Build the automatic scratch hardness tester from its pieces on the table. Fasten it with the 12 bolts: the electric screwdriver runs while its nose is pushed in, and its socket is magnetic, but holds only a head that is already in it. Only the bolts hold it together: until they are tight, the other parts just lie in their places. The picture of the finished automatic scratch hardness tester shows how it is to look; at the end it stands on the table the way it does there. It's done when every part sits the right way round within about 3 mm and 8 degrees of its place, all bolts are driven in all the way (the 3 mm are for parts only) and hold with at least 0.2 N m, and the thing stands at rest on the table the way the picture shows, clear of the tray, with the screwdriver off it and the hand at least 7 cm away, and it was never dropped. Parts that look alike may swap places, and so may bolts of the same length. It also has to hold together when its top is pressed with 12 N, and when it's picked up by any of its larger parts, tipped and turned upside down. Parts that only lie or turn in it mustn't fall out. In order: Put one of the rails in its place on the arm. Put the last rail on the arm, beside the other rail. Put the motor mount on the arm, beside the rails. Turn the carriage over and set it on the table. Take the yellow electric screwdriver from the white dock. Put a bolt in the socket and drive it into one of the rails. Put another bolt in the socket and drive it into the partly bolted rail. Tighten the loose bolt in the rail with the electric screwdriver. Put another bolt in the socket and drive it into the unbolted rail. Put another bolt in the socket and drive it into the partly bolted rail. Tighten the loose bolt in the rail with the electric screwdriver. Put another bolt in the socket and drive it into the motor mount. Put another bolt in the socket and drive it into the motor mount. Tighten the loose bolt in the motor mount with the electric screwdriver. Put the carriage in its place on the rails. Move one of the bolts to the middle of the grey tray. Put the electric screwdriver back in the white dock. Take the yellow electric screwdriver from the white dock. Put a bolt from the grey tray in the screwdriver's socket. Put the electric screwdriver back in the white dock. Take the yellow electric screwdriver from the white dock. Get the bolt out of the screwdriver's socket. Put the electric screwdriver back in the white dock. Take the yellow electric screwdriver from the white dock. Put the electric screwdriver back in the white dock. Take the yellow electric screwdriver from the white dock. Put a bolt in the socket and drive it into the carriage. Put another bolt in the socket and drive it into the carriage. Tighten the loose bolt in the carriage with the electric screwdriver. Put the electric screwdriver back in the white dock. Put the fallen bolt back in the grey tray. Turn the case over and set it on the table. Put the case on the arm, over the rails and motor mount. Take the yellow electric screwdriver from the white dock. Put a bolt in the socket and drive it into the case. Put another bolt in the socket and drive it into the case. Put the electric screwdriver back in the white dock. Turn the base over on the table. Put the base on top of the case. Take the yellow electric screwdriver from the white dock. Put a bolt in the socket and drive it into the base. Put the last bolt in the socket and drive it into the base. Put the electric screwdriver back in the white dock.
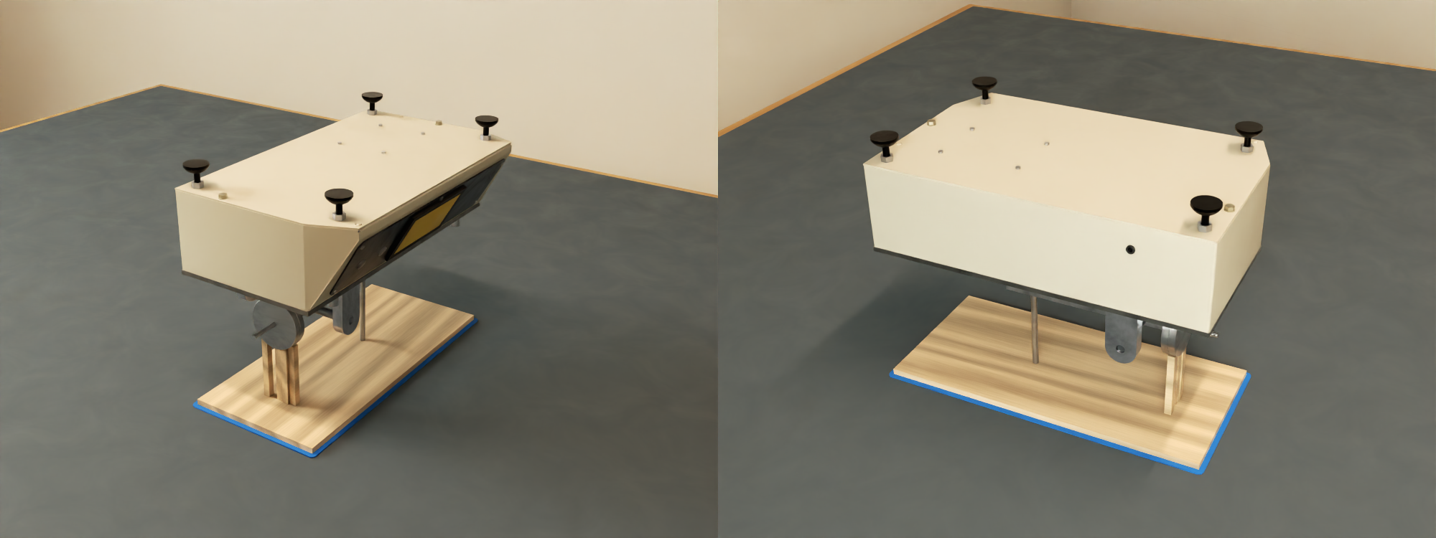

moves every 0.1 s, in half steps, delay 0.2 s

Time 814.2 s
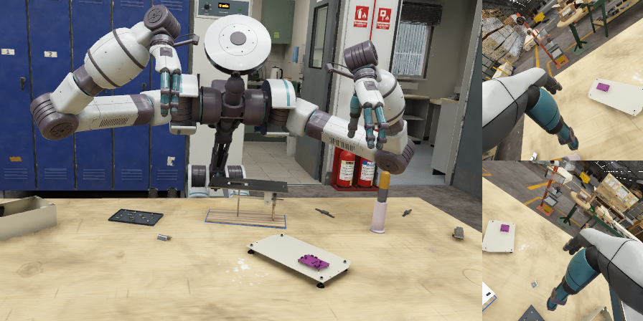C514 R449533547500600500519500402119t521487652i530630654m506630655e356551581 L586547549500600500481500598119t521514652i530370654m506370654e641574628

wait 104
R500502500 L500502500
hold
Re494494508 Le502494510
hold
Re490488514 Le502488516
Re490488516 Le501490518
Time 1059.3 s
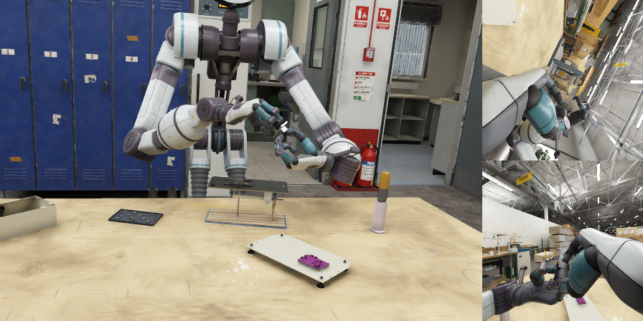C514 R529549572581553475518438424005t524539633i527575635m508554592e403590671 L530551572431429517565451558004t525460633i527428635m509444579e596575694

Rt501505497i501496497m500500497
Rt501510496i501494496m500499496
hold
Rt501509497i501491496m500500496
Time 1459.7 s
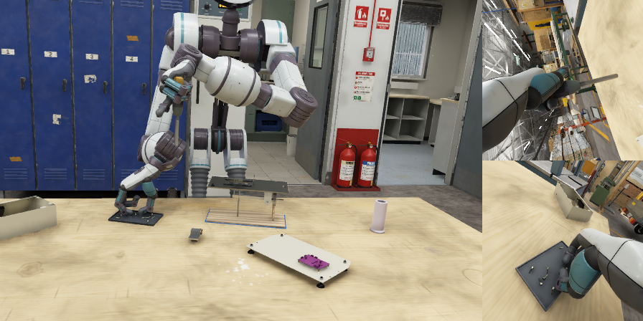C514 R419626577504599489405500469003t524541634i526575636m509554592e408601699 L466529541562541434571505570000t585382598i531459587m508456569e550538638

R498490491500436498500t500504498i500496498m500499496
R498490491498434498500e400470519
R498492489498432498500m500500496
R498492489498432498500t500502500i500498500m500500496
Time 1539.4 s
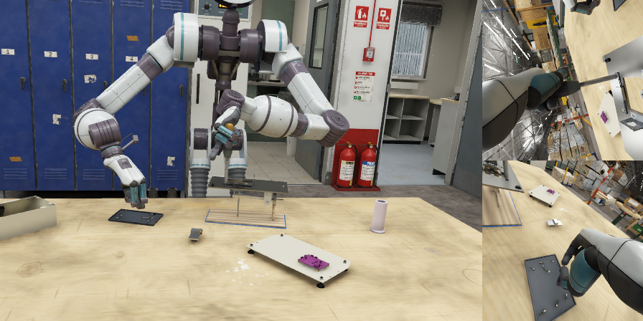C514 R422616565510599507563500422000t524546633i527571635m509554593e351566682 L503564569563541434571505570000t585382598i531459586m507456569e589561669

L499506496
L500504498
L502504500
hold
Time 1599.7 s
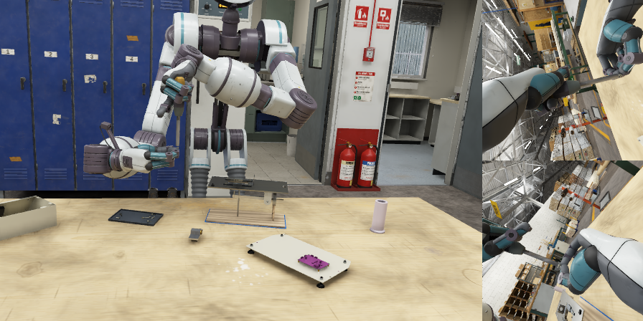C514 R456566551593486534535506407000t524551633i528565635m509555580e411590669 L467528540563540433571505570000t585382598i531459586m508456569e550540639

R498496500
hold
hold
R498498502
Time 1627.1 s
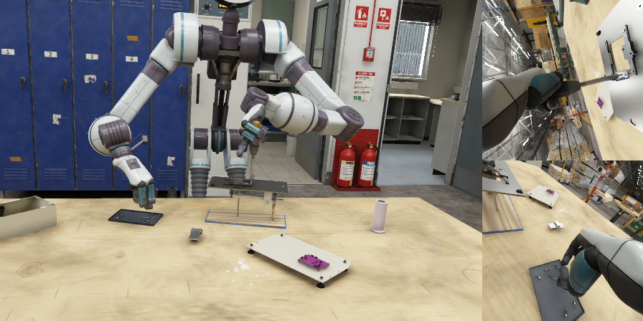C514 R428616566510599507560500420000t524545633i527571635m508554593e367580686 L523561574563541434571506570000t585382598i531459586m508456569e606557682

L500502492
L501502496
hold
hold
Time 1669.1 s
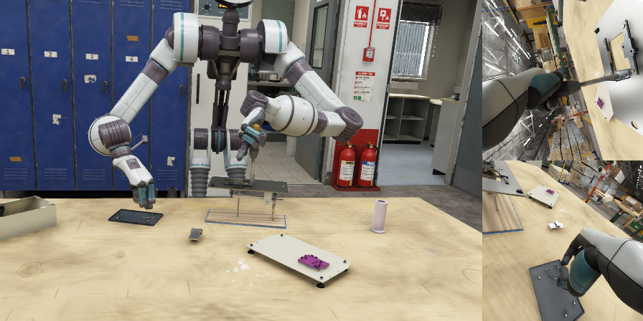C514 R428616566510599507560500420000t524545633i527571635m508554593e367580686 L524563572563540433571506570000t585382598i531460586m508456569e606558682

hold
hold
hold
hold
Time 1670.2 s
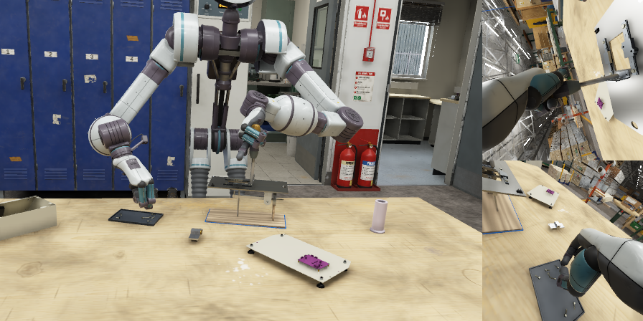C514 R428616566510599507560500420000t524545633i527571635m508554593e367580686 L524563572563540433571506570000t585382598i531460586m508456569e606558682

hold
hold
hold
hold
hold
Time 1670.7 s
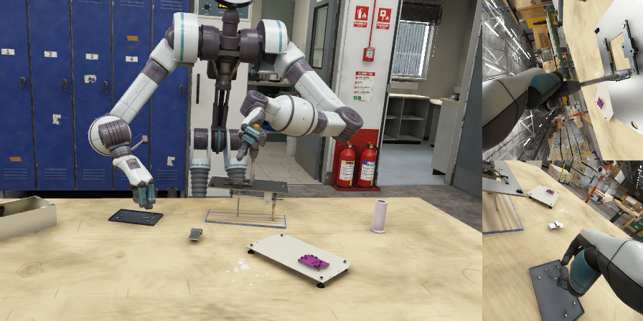C514 R428616566510599507560500420000t524545633i527571635m508554593e367580686 L524563572563540433571506570000t585382598i531460586m508456569e606558682

hold
hold
hold
hold
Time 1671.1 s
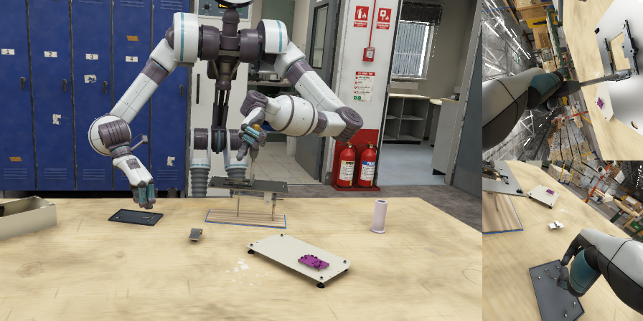C514 R428616566510599507560500420000t524545633i527571635m508554593e367580686 L524563572563540433571506570000t585382598i531460586m508456569e606558682

hold
hold
hold
hold
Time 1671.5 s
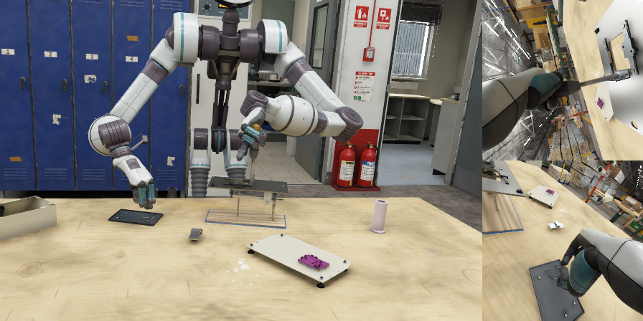C514 R428616566510599507560500420000t524545633i527571635m508554593e367580686 L524563572563540433571506570000t585382598i531460586m508456569e606558682

hold
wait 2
Re488492498
Re461470490
Re442450485 Le503494496
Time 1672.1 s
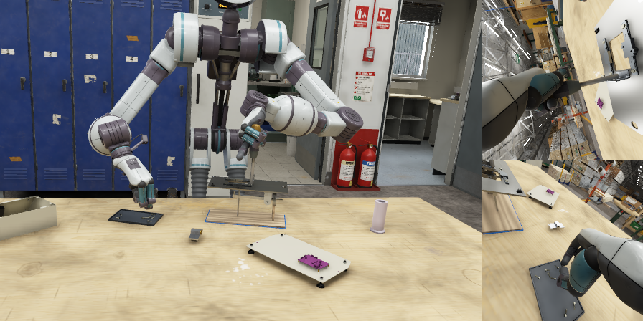C514 R428616566510599507560500420000t524545633i527571635m508554593e367580686 L524563572563540433571506570000t585382598i531460586m508456569e606558682

Re438442482
Re443442481
Re447442480
Re451440478
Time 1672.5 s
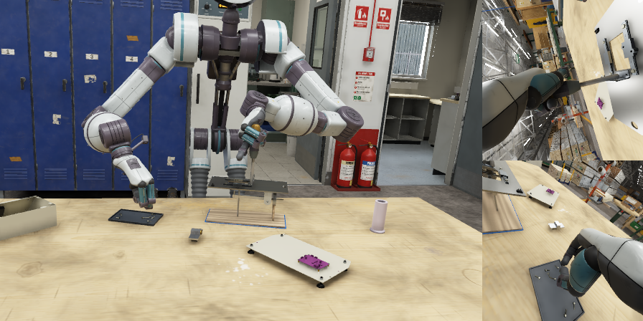C514 R428616566509599507560500420000t524545633i527571635m508554593e357571683 L524563572563540433571506570000t585382598i531460586m508456569e606557681

Re457438479
Re461440478
Re466442477
Re470444476
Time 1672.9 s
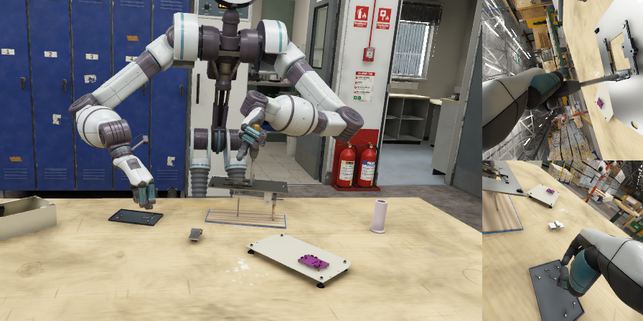C514 R428616566509599507560500420000t524545633i527571635m508554593e347559678 L524563572563540433571506570000t585382598i531460586m508456569e606557681

Re474444477
Re478450479
hold
hold
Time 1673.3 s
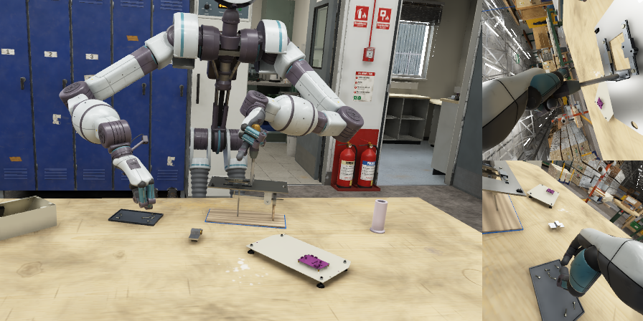C514 R428616566510599507560500420000t524545633i527571635m508554593e340547673 L524563572563540433571506570000t585382598i531460586m508456569e606557681

hold
hold
hold
hold
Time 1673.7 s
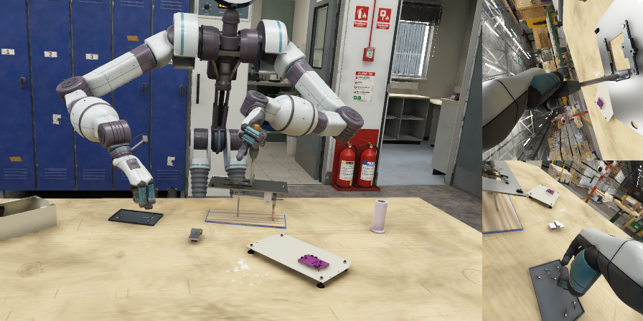C514 R428616566510599507560500420000t524545633i527571635m508554593e339543672 L524563572563540433571506570000t585382598i531460586m508456569e606557681

hold
hold
hold
hold
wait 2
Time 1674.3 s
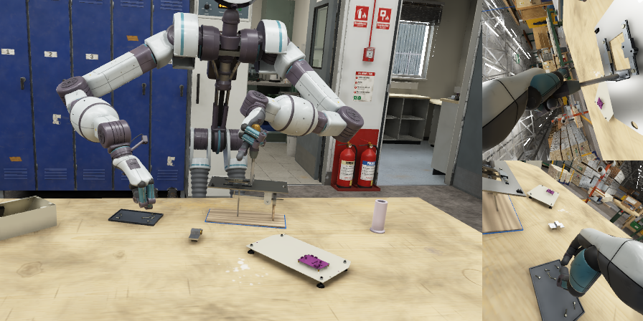C514 R428616566510599507560500420000t524545633i527571635m508554593e339543672 L524563572563540433571506570000t585382598i531460586m508456569e606557681

hold
hold
hold
hold
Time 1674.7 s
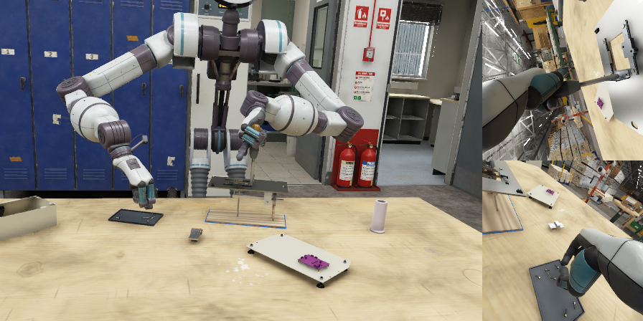C514 R428616566510599507560500420000t524545633i527571635m508554593e339543672 L524563572563540433571506570000t585382598i531460586m508456569e606557681

hold
hold
hold
hold
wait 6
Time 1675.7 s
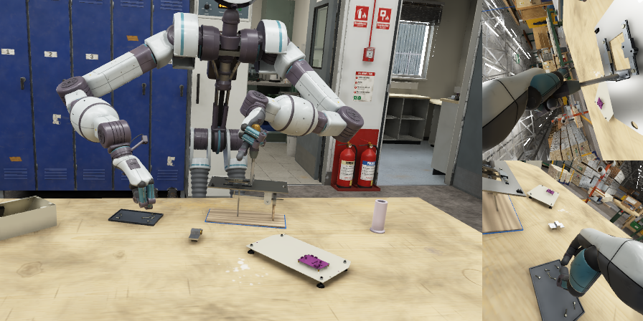C514 R428616566510599507560500420000t524545633i527571635m508554593e339543672 L524563572563540433571506570000t585382598i531460586m508456569e606557681

hold
hold
hold
hold
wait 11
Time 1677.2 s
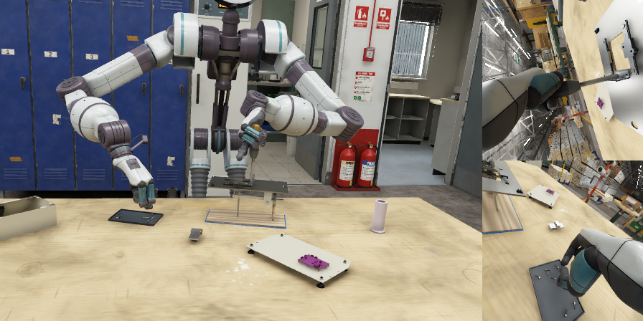C514 R428616566510599507560500420000t524545633i527571635m508554593e339543672 L524563572563540433571506570000t585382598i531460586m508456569e606557681

hold
hold
hold
hold
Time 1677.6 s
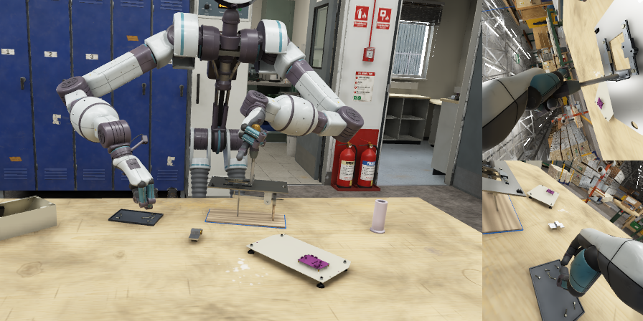C514 R428616566510599507560500420000t524545633i527571635m508554593e339543672 L524563572563540433571506570000t585382598i531460586m508456569e606557681

hold
hold
hold
hold
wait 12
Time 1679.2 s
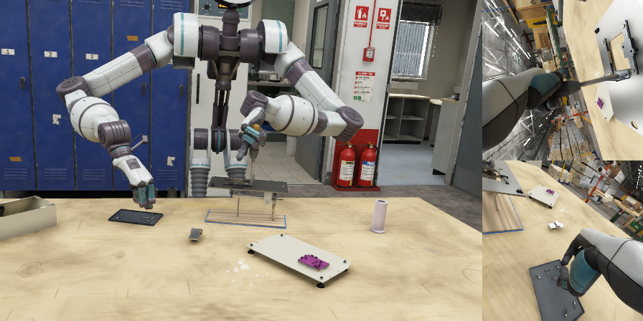C514 R428616566510599507560500420000t524545633i527571635m508554593e339543672 L524563572563540433571506570000t585382598i531460586m508456569e606557681

hold
L500496500
L500494500
L498480500
L494462501502500502500
L486446497
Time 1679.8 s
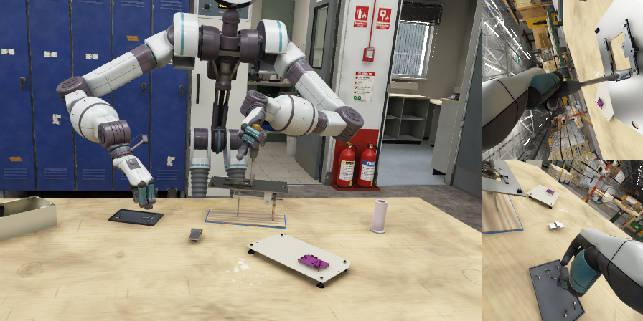C514 R428616566510599508560500420000t524545633i527571635m508554593e339543672 L524563572563540433571506570000t585382598i531460586m508456569e606557681

L477434492e481478460
L461432480
L445440469
L430456462e434486432
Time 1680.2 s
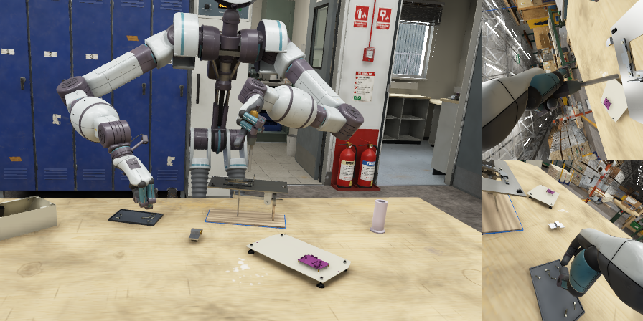C514 R428616566510599507560500420000t524545633i527571635m508554593e339543672 L520550571562540433571506570000t585382598i531460586m508456569e604554676

L421464458
R498502500500494500500t500499500i500502500 L417470455
R498506502500486500500 L417474453
R499512504500470500500 L415470453e420480442
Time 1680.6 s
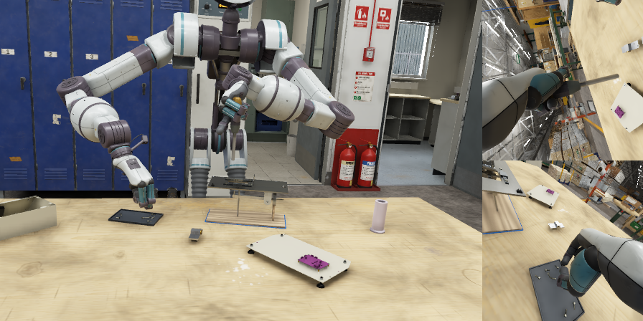C514 R428616566510599508560500420000t524545633i527571635m508554593e339543672 L505542562563541434571506570000t585382598i531460586m508456569e591551662

R498518508500454500500 L413468455
R498526510500448500500 L413468455
R498530508500448500500 L413468455
R501532506500460500500 L417468457e421468458
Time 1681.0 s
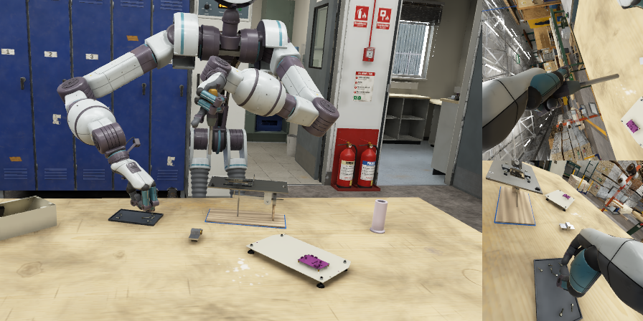C514 R428619567507599509578500438000t524545633i527572635m508554593e341544670 L487536552563541434571505571000t585382598i531460586m508456569e573547650

R500528502500476500500 L424470461
R500520502502488500500 L441474468
R498512502 L459484478
R500506500 L478492488
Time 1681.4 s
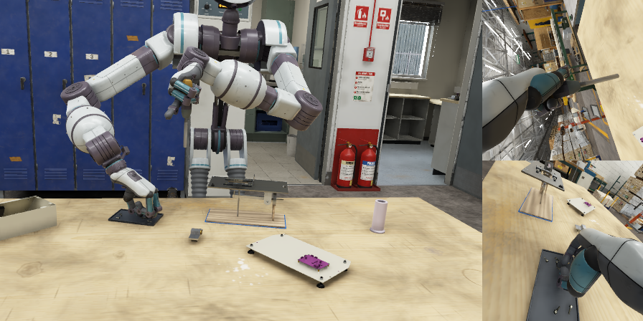C514 R427626568505599511591500459000t524545633i527573635m508554593e346547666 L471529543563540434570505571000t585382598i531460586m508456569e555541641

L493496497
hold
hold
hold
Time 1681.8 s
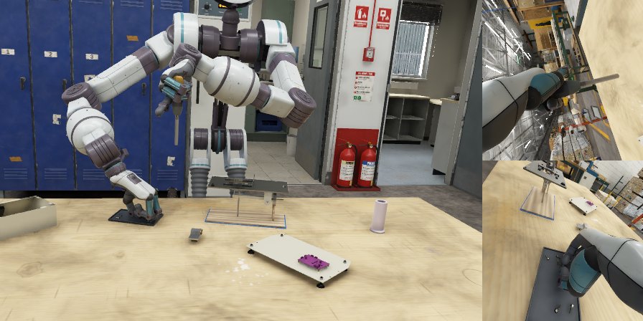C514 R427627568505599511592500460000t524545633i527573635m508554593e347548665 L466528541563541434571506570000t585382598i531460586m508456569e549539639

hold
hold
hold
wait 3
R500502500
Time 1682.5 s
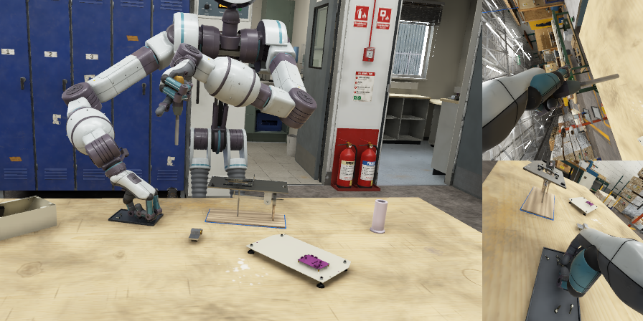C514 R427627568505599511592500460000t524545633i527573635m508554593e347548665 L466528541563540433571506570000t585382598i531460586m508456569e550539639

R500504500
R500504500
R500504502
hold
Rt500502500i500498500
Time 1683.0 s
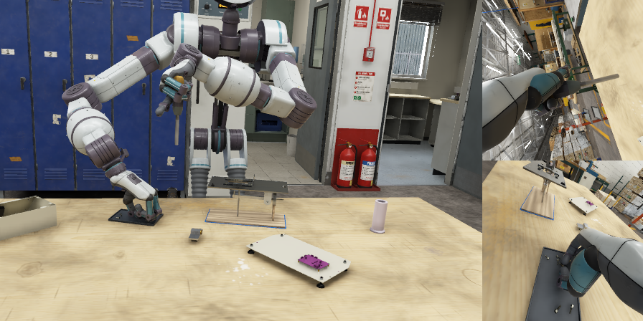C514 R427627568505599511592500460000t524545633i527572635m508554593e347549665 L466528541563540433571506570000t585382598i531460586m508456569e550539639

R500504500t500504500i500495500
hold
Rt500504501i500496501
Rt500503501i500496501
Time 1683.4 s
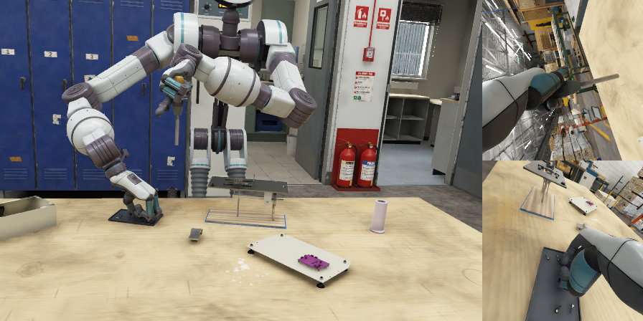C514 R427628568505599511592500460000t524546633i527571635m508554593e347549665 L466528541563541433571506570000t585382598i531460586m508456569e550539639

Rt500500501i500500501
Rt500501499i500498499m500500499
Rt501504498i501496498m500499496
Ri501495498
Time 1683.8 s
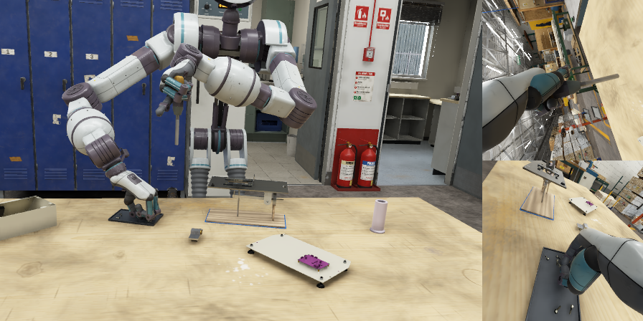C514 R428627568505599511592500460000t524550633i528566636m508554593e347549665 L467528541563540433571506570000t585382598i531460586m508456569e550539639

Rm500500496
R500504502m500500496
Rm500500496e517538518
Rm500500496
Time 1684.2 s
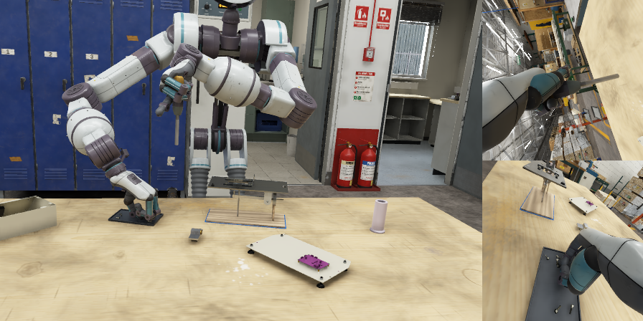C514 R427628568505599511592500460000t524550633i528566635m508554589e347549665 L466528541563540433571506570000t585382598i531460586m508456569e550539639

R500504502500500500500m500500496
R498498500m500500496
Rm500500496
hold
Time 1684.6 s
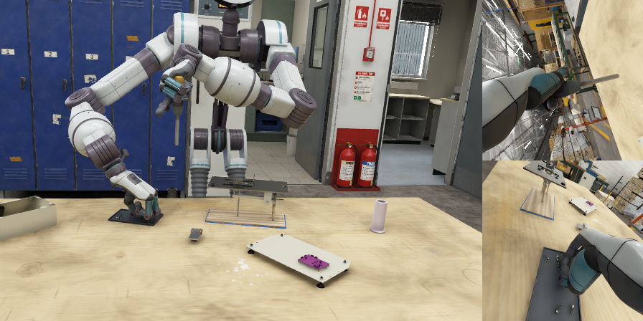C514 R428628568505599511592500460000t524550633i528565635m508554584e349553667 L466528541563540433571506570000t585382598i531460586m508456569e550539639

R500506500m500501497
hold
R500500502m500502498
hold
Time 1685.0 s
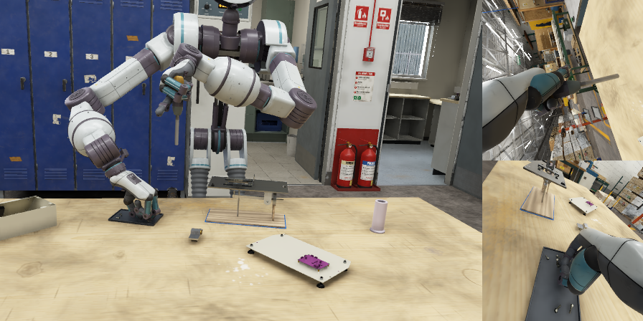C514 R427628568505599511592500460000t524550633i528565635m508554580e349553667 L466528541563540433571506570000t585382598i531460586m508456569e550539639

hold
R500504500
hold
R500498500
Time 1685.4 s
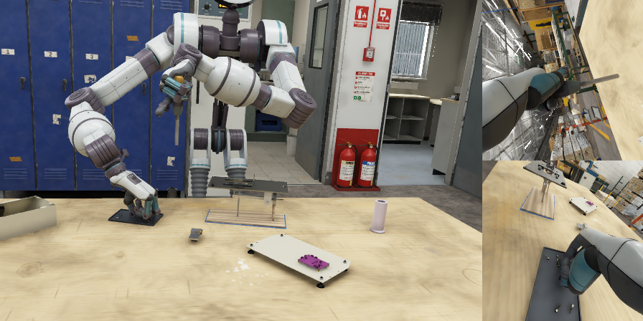C514 R427628568505599511592500460000t524550633i528565635m508556578e349553667 L466528541563540433571506570000t585382598i531460586m508456569e550539639

hold
R500504500
hold
hold
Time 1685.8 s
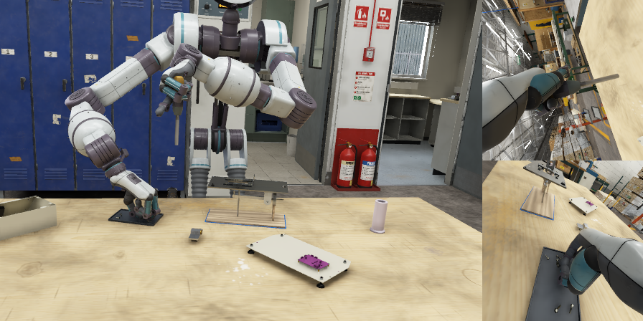C514 R427627568505599511592500460000t524550633i528565635m508556578e349553667 L466528541563540433571506570000t585382598i531460586m508456569e550539639

R500498500
hold
R500504500
hold
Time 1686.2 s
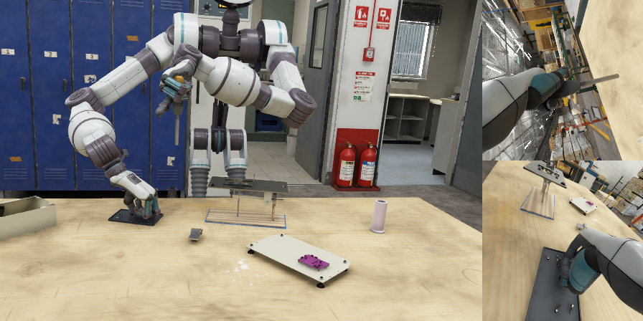C514 R427627568505599511592500460000t524550633i528565635m508556578e349553667 L466528541563541433571506570000t585382598i531460586m508456569e550539639

R502504502
R502498502
hold
R500504500
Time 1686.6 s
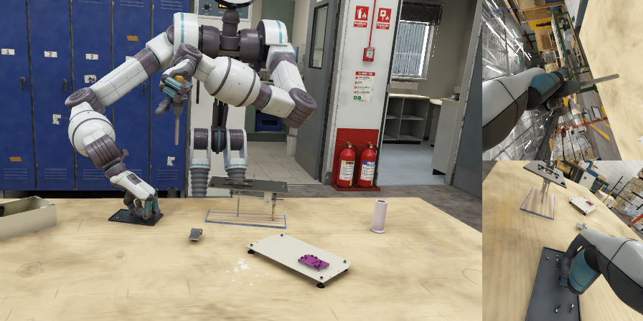C514 R427628568505599511592500460000t524550633i528565635m508556578e349553667 L466528541563540433571506570000t585382598i531460586m508456569e550539639

hold
hold
R500498500
hold
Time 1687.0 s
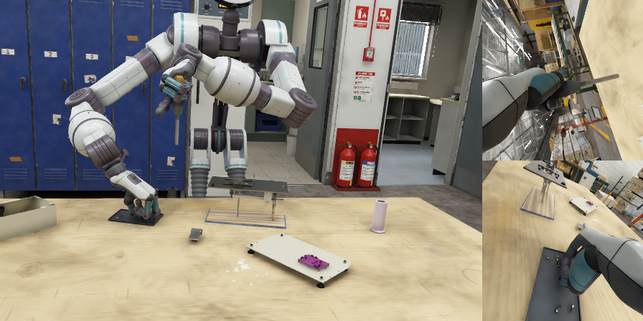C514 R427628568505599511592500460000t524550633i528565635m508556578e349553667 L466528541563540433571506570000t585382598i531460586m508456569e550539639

R500504500
hold
R500504502
Rm500499501
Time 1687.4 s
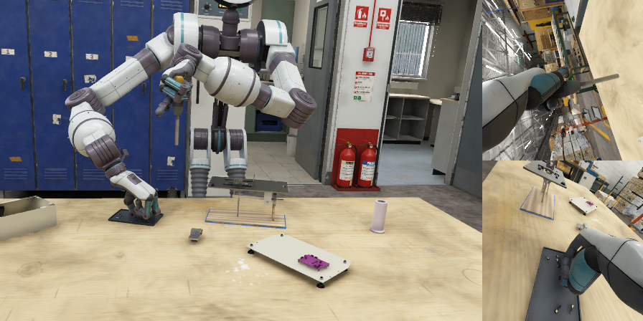C514 R427628568505599511592500460000t524550633i528565635m508556578e349553667 L466528541563540433571506570000t585382598i531460586m508456569e550539639

Rt500501499i500500499m500499505
Rt500497500i499504500m500498509
Rt500495501i499506501m500497511
Rm500497507
Rt500495501i499504501m500499504
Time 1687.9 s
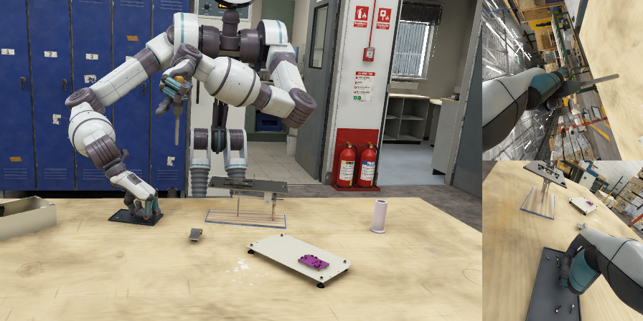C514 R427628568505599511592500460000t524550632i528566634m508555583e349554667 L466528541563541433571506570000t585382598i531460586m508456569e550539639

R500502500t500496501i499503501m500501502
R498498500m500501502
R498490498t500497502i500503502m500501502
R498478489i500502501m500501502
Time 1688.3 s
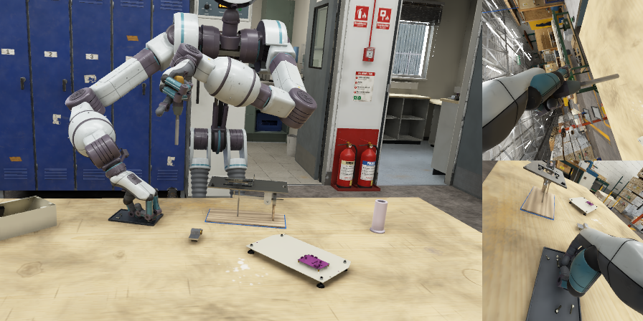C514 R427628568505599511592500460000t524546633i527571635m508553591e349554667 L466528541563540433571506570000t585382598i531460586m508456569e550539639

R496466481t500501500i500499500
R491458472m500501501
R490460469t500502499
R492470476
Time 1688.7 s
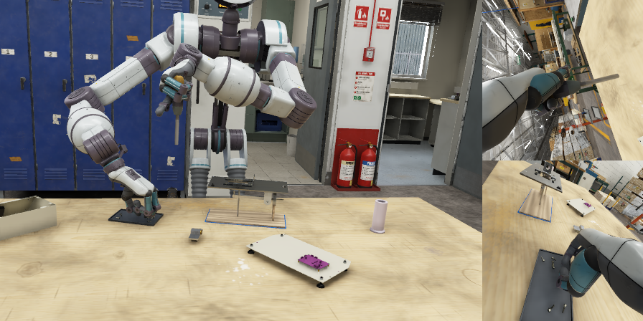C514 R427622566505599511592500460000t524544634i527572636m508554593e349552666 L466528541563540433571506570000t585382598i531460586m508456569e550539639

R495482483
hold
hold
hold
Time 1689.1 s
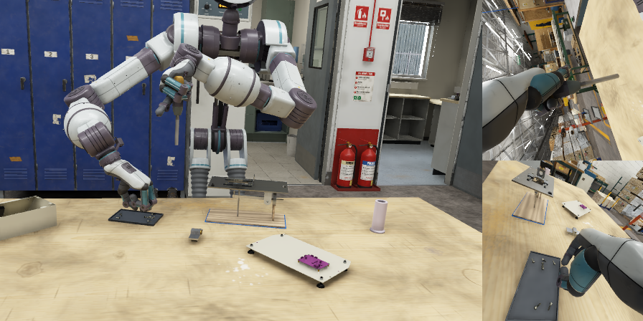C514 R425617561505599511592500460000t524545633i527571636m508554593e350550663 L466528541563540433571506570000t585382598i531460586m508456569e549539639

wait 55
R502500502500502500500t500502500i500497500
R505502507500512500500t500504500i501495500
R507504516500526500500t500504500i501495500
R509510528500542500500t500504500i501496500
